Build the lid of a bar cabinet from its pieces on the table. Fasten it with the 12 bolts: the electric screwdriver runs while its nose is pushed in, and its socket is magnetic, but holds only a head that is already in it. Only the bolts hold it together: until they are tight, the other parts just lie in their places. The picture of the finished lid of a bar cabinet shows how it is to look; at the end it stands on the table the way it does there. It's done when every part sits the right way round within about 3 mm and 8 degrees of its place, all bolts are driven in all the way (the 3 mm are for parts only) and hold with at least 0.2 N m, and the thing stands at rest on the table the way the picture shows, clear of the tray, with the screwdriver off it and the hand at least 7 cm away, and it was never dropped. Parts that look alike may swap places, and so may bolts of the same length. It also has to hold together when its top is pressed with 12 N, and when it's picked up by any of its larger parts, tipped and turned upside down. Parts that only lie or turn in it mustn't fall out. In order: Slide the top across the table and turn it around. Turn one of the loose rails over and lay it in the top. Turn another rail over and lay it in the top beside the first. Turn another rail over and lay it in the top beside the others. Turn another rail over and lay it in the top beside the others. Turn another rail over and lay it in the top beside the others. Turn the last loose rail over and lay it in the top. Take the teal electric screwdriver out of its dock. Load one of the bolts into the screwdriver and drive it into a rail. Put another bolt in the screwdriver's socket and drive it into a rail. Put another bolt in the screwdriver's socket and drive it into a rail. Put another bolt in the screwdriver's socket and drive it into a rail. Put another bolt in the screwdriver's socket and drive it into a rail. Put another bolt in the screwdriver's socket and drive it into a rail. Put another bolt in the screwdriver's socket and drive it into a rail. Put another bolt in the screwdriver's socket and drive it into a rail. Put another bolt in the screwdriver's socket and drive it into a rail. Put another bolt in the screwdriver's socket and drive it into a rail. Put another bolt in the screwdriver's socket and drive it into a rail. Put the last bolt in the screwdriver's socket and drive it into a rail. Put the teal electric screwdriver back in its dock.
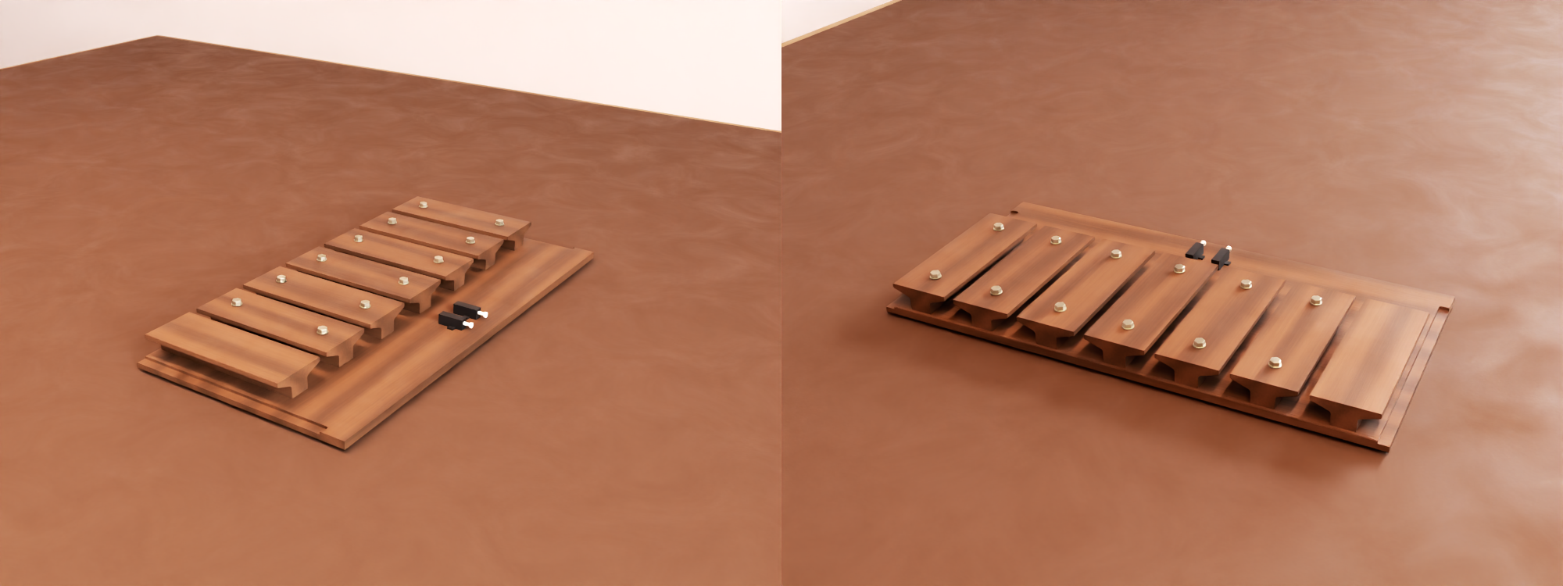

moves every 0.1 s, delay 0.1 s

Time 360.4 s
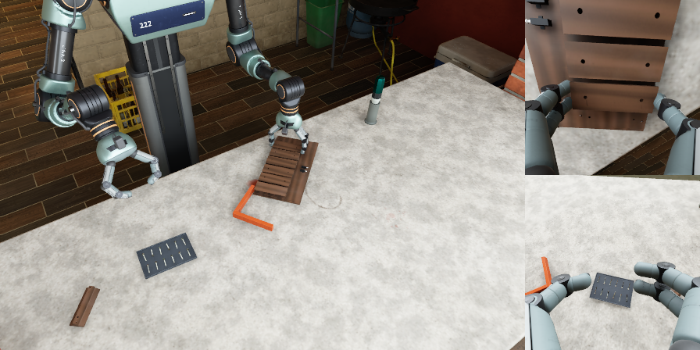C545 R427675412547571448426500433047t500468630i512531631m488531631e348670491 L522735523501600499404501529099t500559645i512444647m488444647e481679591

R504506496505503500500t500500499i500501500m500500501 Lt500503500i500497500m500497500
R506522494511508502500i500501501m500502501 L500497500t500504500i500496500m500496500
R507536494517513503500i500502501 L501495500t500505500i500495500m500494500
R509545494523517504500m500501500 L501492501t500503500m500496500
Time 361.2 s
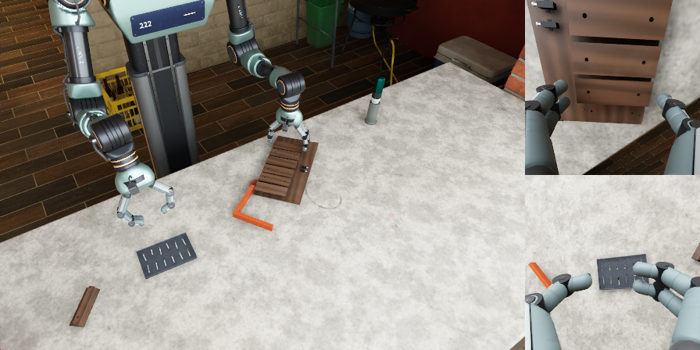C545 R433701407524593473406515470045t500468629i512531631m488531631e381671485 L522730523501600499404501529112t500566645i512436647m488437647e482679591

R511542495519522511500 L502477498498498500500
R508538496514519510500 L505470495496496499500
R506532497510515508500 L509465489492492497500
R503526498507510506500 L514462483487488496500
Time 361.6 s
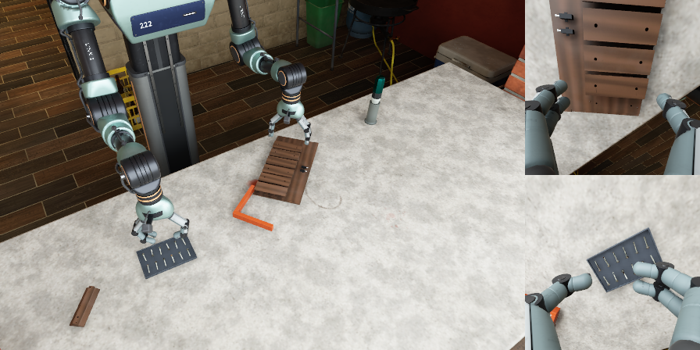C545 R436719406504600495400505503045t500468629i512531631m488531631e395664476 L524720520502600495403504524112t500566645i512436647m488437647e486678592

R502517498504506503500 L519462479483486496500
R500510499 L522462476480484496500
R500503500500501500500 L522464474478482497500
L521463474477482498500
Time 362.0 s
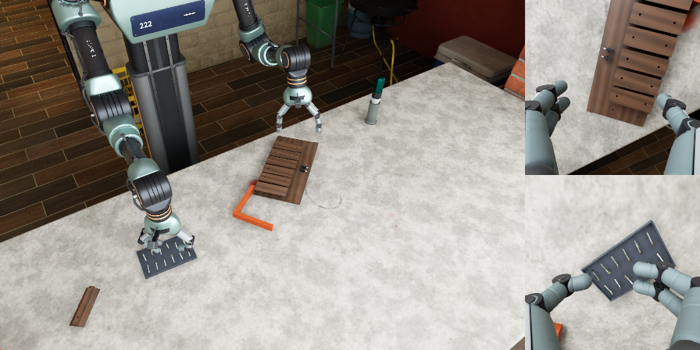C545 R437726405500600500401500510045t500468629i512531631m488531631e397661473 L532705510512595472401513501112t500566645i512436647m488437647e497675596

L521461475477483499500
L521459475477484501500
L521461475478486502500
L520466477481489502500
